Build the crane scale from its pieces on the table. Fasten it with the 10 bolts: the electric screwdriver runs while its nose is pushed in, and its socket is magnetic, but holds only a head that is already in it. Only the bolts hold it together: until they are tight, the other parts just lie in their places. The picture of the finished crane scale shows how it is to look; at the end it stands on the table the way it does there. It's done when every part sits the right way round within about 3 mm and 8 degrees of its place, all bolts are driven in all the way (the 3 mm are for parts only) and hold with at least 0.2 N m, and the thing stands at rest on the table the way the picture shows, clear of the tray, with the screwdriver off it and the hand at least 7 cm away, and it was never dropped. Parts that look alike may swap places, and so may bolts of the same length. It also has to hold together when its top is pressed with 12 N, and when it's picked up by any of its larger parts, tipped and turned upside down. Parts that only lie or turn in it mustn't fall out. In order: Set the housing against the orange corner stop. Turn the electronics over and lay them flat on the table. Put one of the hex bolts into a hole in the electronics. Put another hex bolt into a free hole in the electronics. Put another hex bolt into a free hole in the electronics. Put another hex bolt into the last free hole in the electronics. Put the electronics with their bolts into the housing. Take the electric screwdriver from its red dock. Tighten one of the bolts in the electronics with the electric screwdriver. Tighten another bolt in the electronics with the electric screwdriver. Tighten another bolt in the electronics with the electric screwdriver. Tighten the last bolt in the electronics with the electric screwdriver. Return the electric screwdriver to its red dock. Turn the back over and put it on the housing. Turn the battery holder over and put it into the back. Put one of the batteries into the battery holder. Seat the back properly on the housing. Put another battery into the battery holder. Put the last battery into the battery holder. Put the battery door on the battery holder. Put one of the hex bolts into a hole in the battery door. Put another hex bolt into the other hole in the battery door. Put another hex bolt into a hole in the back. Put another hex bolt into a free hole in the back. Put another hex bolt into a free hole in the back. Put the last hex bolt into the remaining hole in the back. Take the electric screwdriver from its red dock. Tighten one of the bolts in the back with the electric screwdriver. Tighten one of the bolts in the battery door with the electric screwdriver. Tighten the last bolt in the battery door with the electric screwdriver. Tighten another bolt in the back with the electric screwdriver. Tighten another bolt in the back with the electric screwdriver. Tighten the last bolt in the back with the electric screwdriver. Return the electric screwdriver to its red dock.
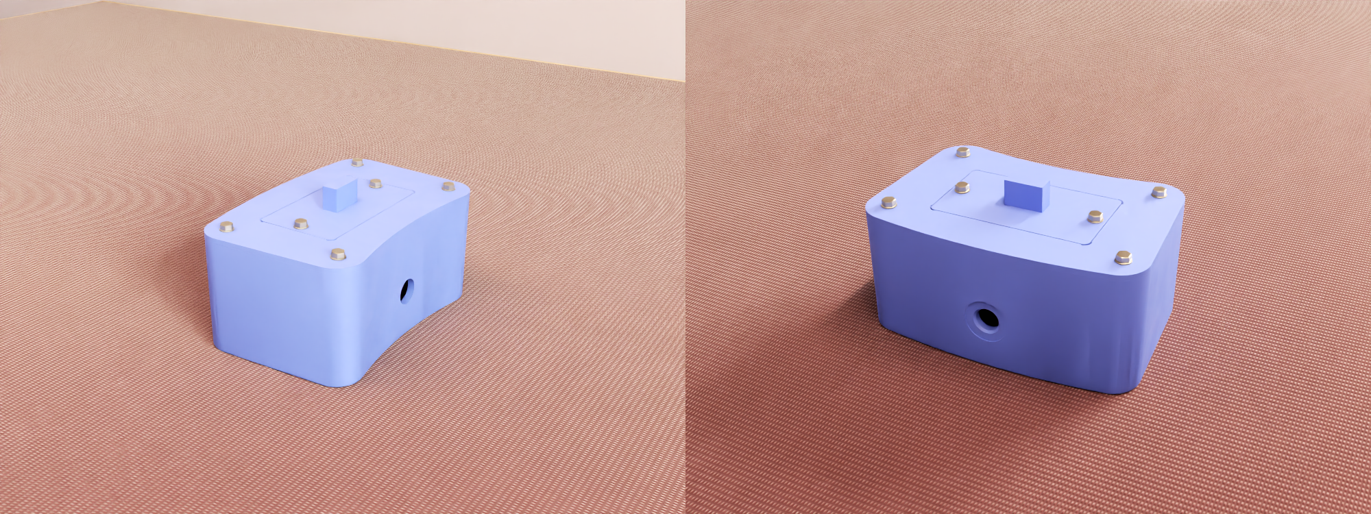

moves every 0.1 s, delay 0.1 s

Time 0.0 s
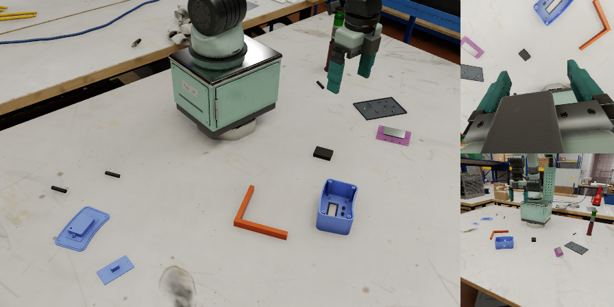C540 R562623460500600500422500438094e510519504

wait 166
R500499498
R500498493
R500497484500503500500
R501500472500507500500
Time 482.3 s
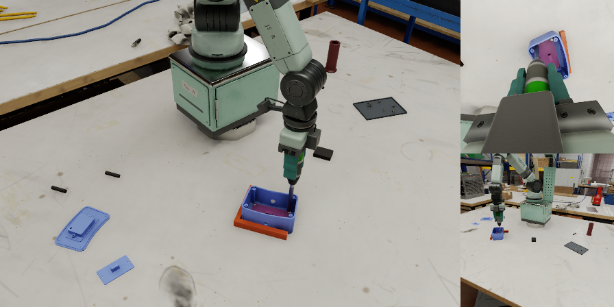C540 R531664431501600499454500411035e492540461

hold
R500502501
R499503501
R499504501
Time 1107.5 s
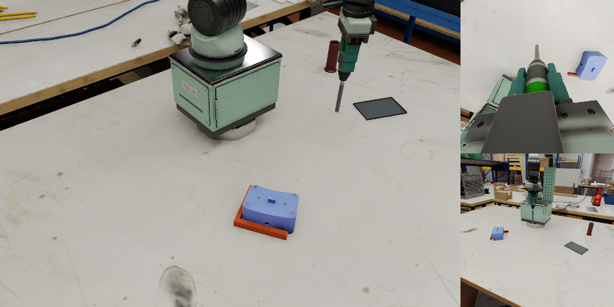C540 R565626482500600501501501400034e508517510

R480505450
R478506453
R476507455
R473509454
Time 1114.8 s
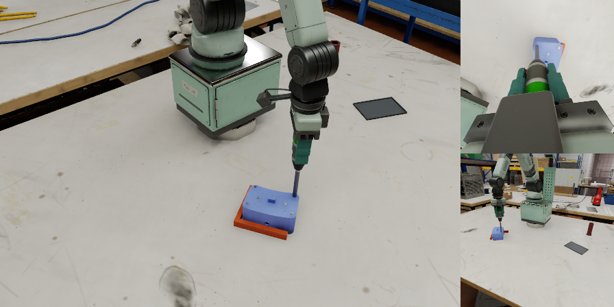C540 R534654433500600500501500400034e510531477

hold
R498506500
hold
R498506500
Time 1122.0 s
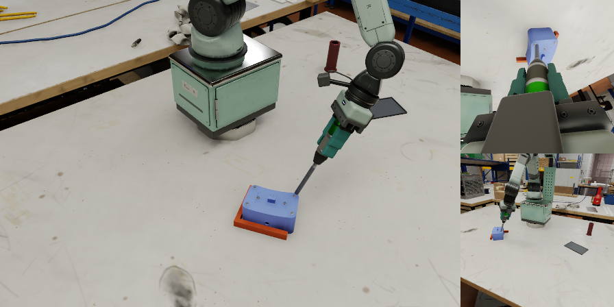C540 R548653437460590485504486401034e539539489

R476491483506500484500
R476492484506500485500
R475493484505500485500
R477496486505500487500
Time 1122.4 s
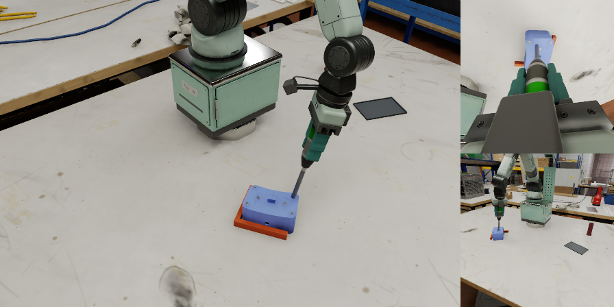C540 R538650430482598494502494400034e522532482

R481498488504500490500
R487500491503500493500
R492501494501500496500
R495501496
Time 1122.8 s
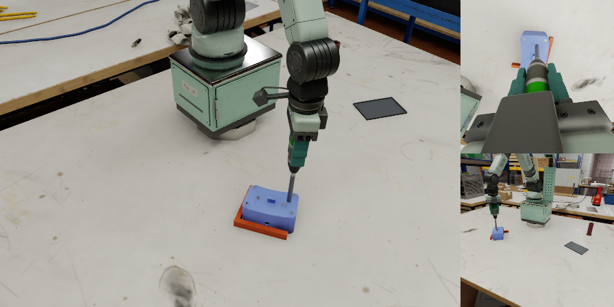C540 R530649425498600500502500400034e509531476

hold
R499500500500500500500
hold
hold
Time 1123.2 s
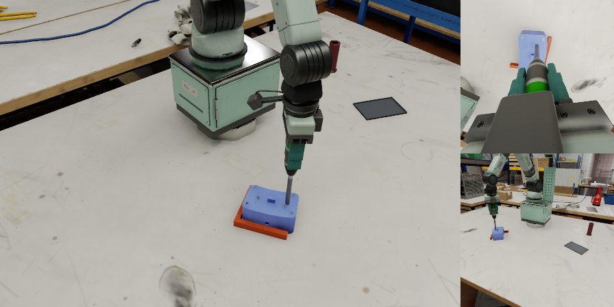C540 R529649424499600500502500400034e508531476

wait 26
R499500502
R498501505
R497502506
R498502505
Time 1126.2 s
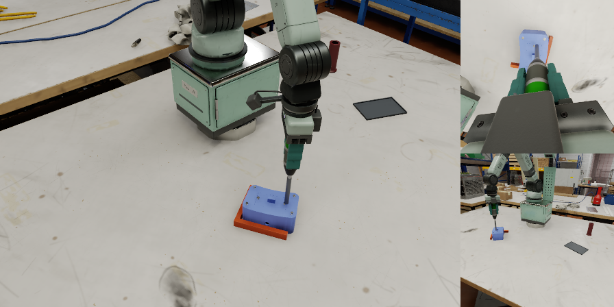C540 R528650425499600500502500400034e508531476

R499503504
R500503502
R500503501
R501502500
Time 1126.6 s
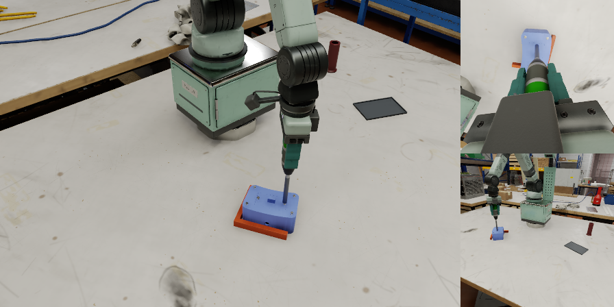C540 R528652426499600500502500400034e508531476

R501502500
R501503500
R500504500
R500504500
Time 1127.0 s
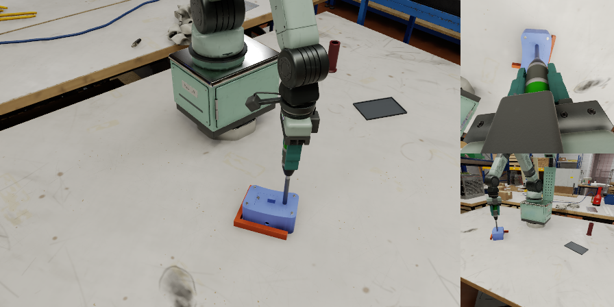C540 R528652426499600500502500400034e509531475

R500504500
hold
hold
R500504500
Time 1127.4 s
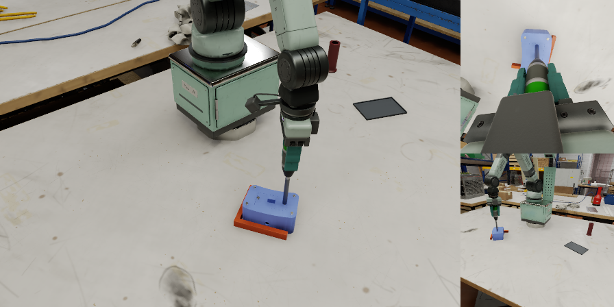C540 R528653426499600500502500400034e509532475

hold
hold
hold
hold
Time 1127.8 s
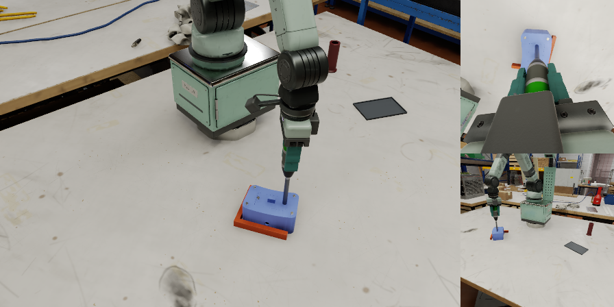C540 R528653426499600500502500400034e509532475

hold
hold
hold
hold
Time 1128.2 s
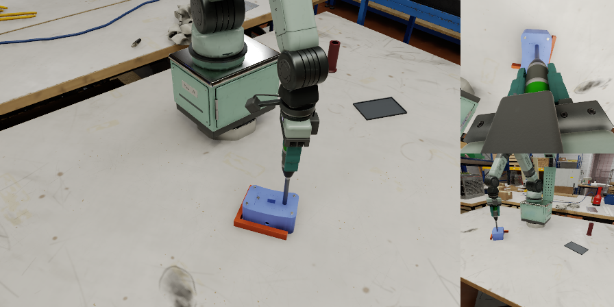C540 R528653426499600500502500400034e509532475

hold
hold
R500504500
R500505500
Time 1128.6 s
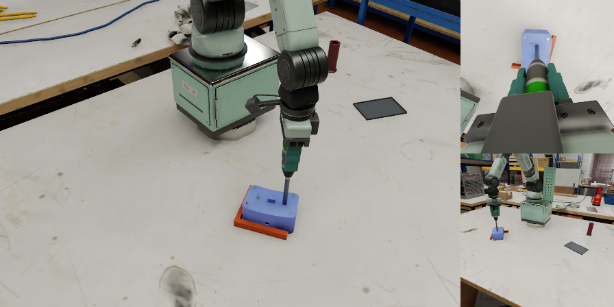C540 R528653426499600500502500400034e509532475

hold
hold
R500504500
hold
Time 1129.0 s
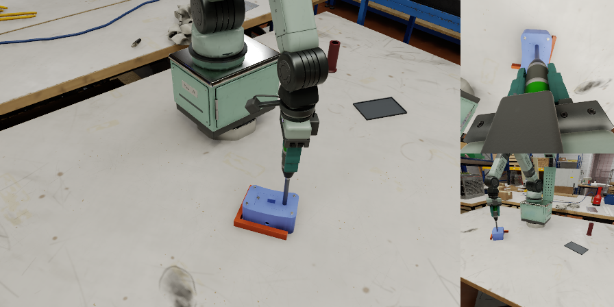C540 R528654426499600500502500400034e509532474

R500504500
R500505500
hold
hold
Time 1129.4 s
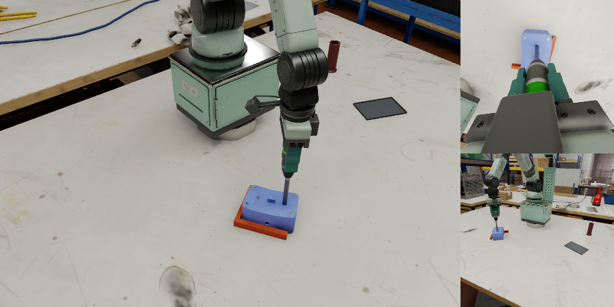C540 R528654426499600500502500400034e509532474

R500505499
R500506499
hold
hold
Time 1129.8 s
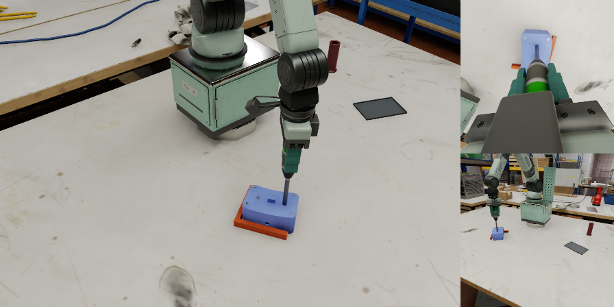C540 R528654426499600501502501400034e509532474

R500506501
hold
hold
R500507500
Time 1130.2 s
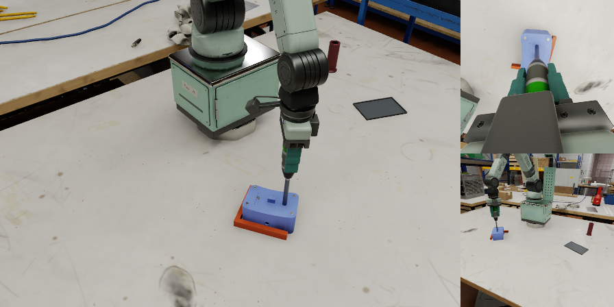C540 R528654426499600500503500400034e509532474

hold
hold
R500508501
hold
hold
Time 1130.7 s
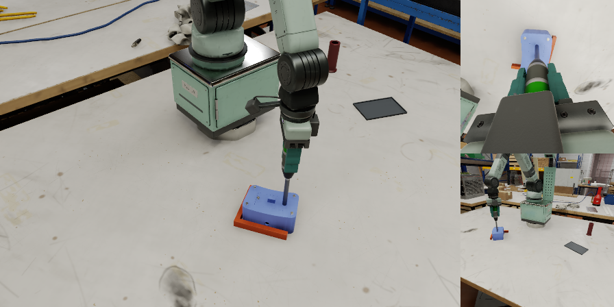C540 R528654426499600500502500400034e509532474

R500509500
hold
hold
hold
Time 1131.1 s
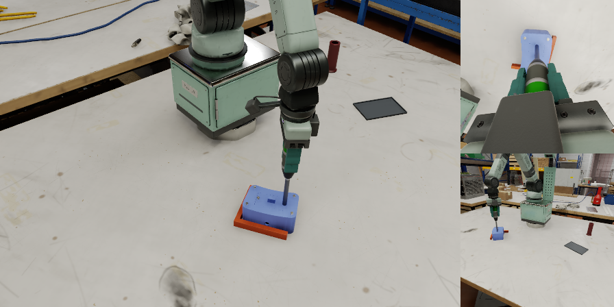C540 R528654426499600500502500400034e509532474

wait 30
R499507499500500498500
R497505498501500496500
R490504496503500491500
R483504494505500485500
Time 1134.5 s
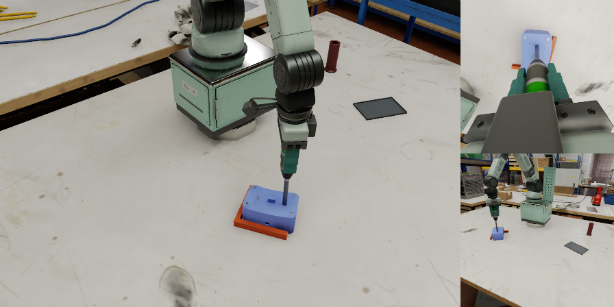C540 R527654426502600502502502400034e507532473

R479505493506501482500
R479507493506501482500
R480508494506500483500
R481507494505500483500
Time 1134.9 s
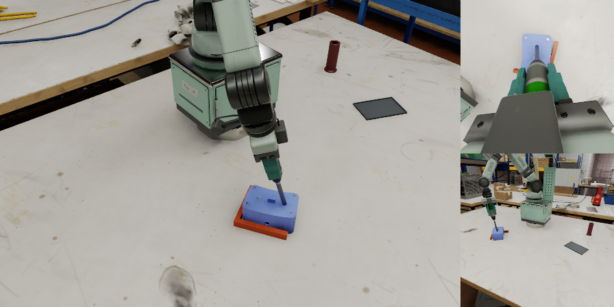C540 R518655423530595512503511401034e486536465

R484504496504500487500
R489500497503500492500
R492496497502500495500
R493493497
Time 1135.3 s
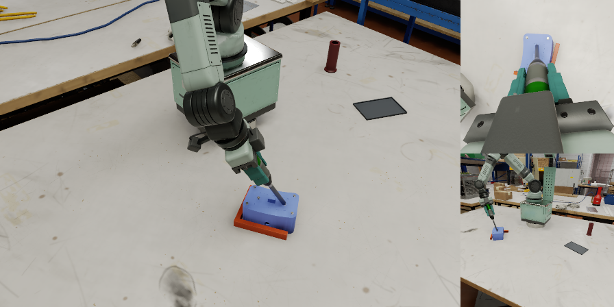C540 R512656421546587517506516402034e471542461

R499488500499500503500
R504484503497500509500
R506483506495500513500
R505486508494500515500
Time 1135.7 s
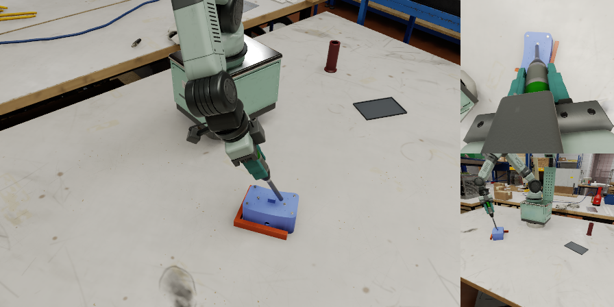C540 R512651421540591515505514401034e473538464

R504490509495500515500
R504491510495500516500
R503494509494500515500
R502496509494500515500
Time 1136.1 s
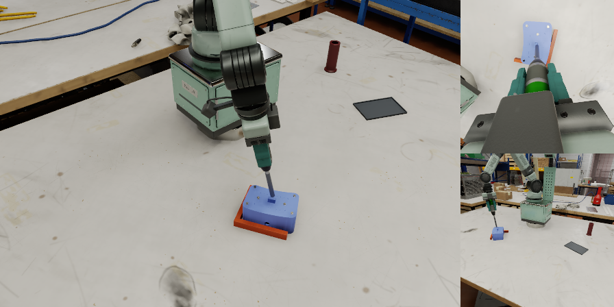C540 R514647425518598507502507400034e486530473

R501500508495500513500
R501503506496500511500
R499506504498500507500
R498506501
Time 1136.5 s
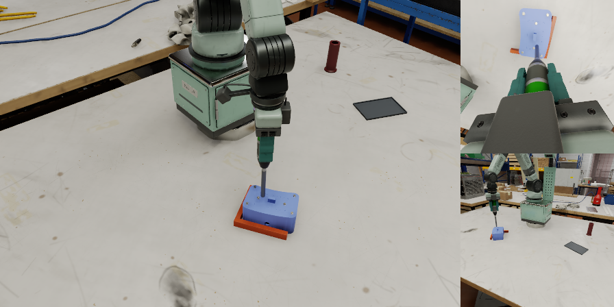C540 R514648428500600500501500400034e497527478

R498504500
R499501500
hold
hold
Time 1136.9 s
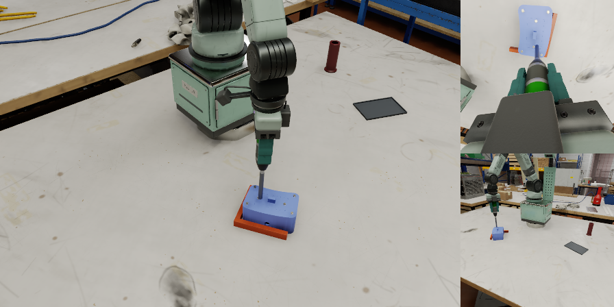C540 R514650428499600500501500400034e498528477

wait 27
R499500503
R498501506
R498501506
R498502504
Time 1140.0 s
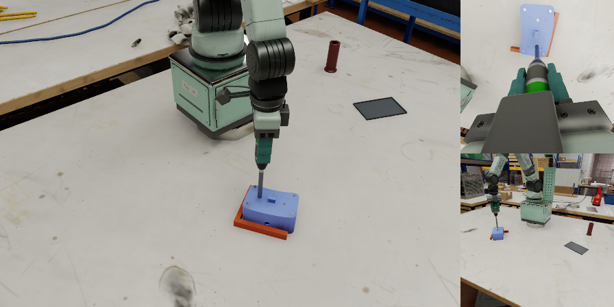C540 R513650430499600500501500400034e498528478

R499503502
R500503501
R500502500
R500502500
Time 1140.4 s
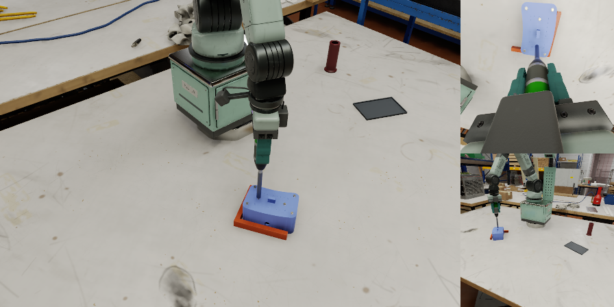C540 R513652431499600500501500400034e498528477

R499503501
R499503500
hold
R499503500
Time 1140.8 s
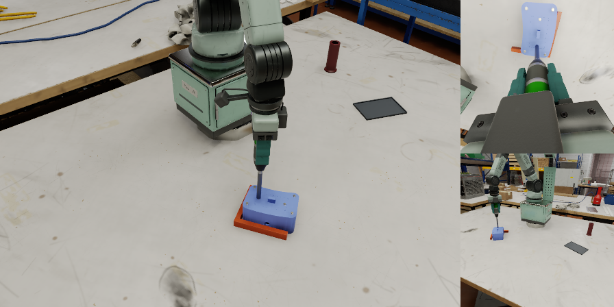C540 R513653431500600501501501400034e498528477

hold
hold
hold
R500503501
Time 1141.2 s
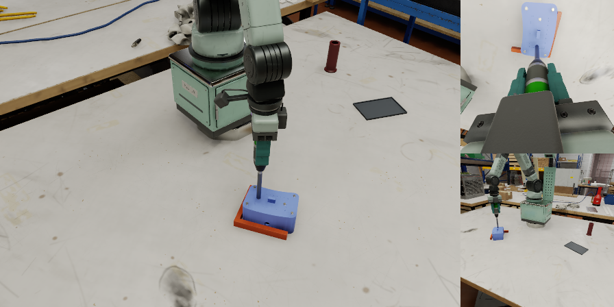C540 R513653431500600501501501400034e498528476

R500504500
hold
hold
hold
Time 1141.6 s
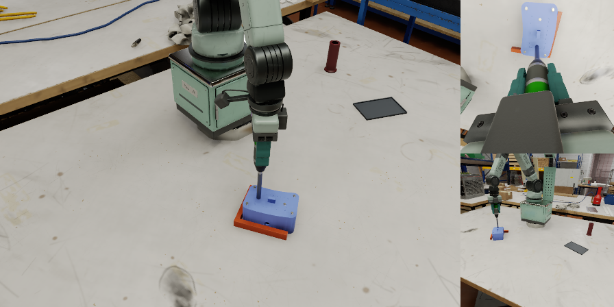C540 R513653431500600501501501400034e498529476

hold
hold
hold
hold
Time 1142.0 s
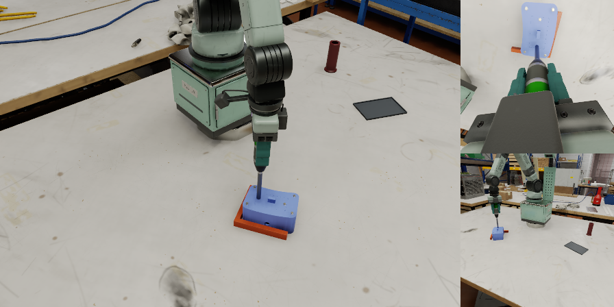C540 R513653431500600501501501400034e498529476

hold
hold
R499503500
R500504500
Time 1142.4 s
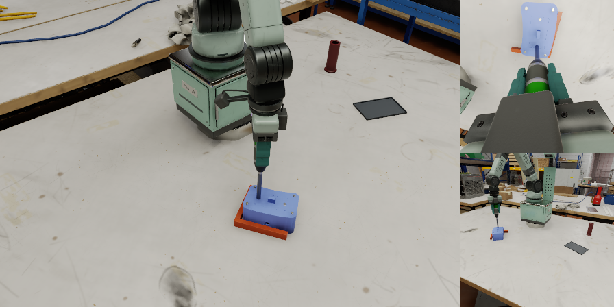C540 R513653431500600501501501400034e498529476

R500504500
R500504500
hold
R499504500
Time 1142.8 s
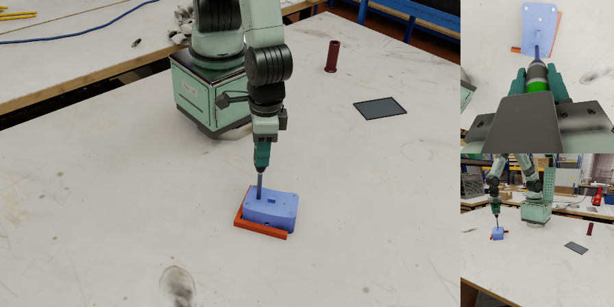C540 R513654431499600501501501400034e498529476

hold
R500504501
hold
hold
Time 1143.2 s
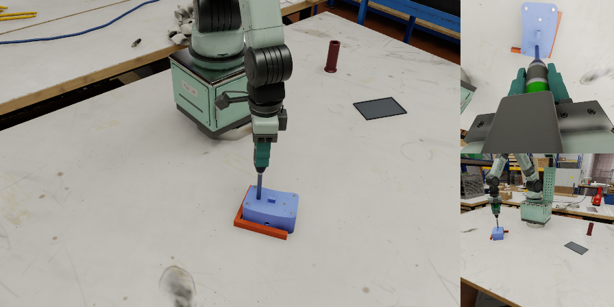C540 R513654431499600500501500400034e498529476

hold
hold
hold
R499504500
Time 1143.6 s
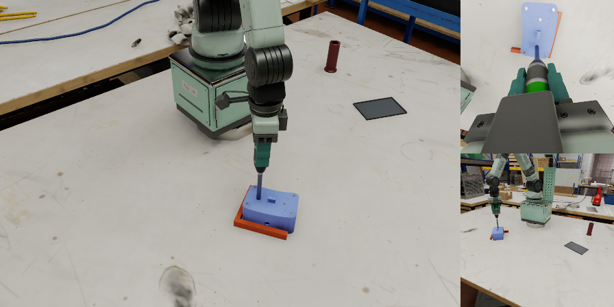C540 R513654431499600500501500400034e498529476

hold
hold
R500504500
R500505500
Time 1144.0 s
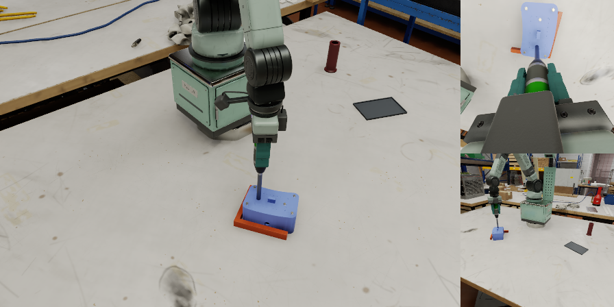C540 R513654431500600501501501400034e498529475

hold
R500505501
hold
R500506501
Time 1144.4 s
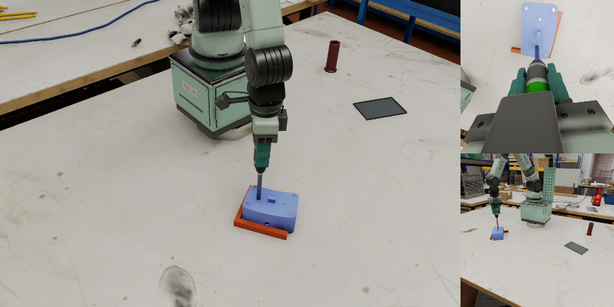C540 R513654431499600500501500400034e498529475

hold
R500507501
hold
hold
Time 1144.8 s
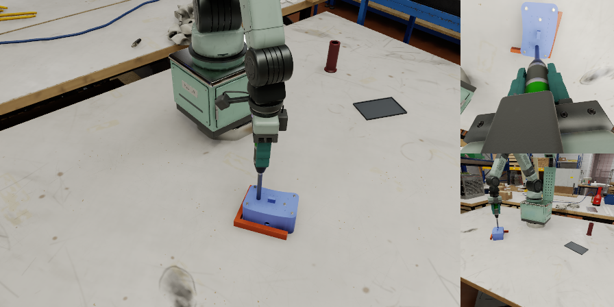C540 R513654431499600500501500400034e498529476

hold
R500508500
hold
R500508501499500500500
hold
